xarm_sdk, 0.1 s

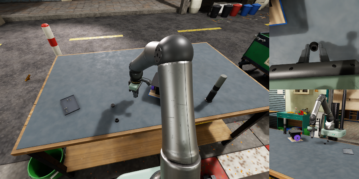R 572 22 64, 0 -1 -100, -83 56 -1, 23. Base. Camera 12 135 694, 69 -13 -71, -18 -98 0
arm.set_servo_cartesian([572.4, 22.1, 63.6, -179.6, -0.2, -123.9])
arm.set_gripper_position(175)
base.move(0.0, 0.0, 0.0)

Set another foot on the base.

arm.set_servo_cartesian([585.9, 3.8, 103.3, -179.7, -0.6, -131.2])
arm.set_gripper_position(7)
